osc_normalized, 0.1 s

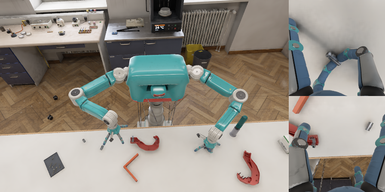R 401 -299 909, 0 0 -100, -73 -69 0, 126, tips 0 -72 123, 96 0 108, 0 71 124, -96 0 108. L 439 343 758, 1 -1 -100, -98 -22 0, 6, tips 0 10 109, 92 0 112, 0 -9 109, -94 0 110. Base. Camera 962 -74 1930, -67 -2 -74, 1 100 -4

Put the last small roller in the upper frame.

[0.000, 0.000, 0.000, 0.000, 0.000, 0.000, -0.29, 0.000, 0.070, 0.006, -0.010, 0.000, 0.007, 0.000, -0.104, -0.001, 0.016, 0.000, 0.013, 0.000, 0.000, 0.020, 0.000, 0.000, 0.000, 1.00, 0.000, 0.000, 0.000, 0.006, 0.000, -0.001, 0.000, 0.000, 0.000, 0.007, 0.000, 0.006, 0.000, 0.000, 0.000]
